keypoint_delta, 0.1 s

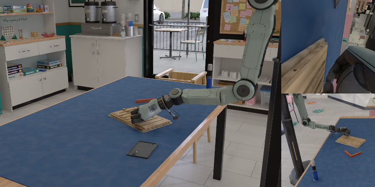R -37 606 1563, -66 53 54, -63 0 -77, 0, tips 22 46 128, 25 66 131, 8 53 84, -13 50 75. Base. Camera 637, 0 28 96, 100 1 0

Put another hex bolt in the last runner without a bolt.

R500502500t500502499i500499499m500500500r500500501
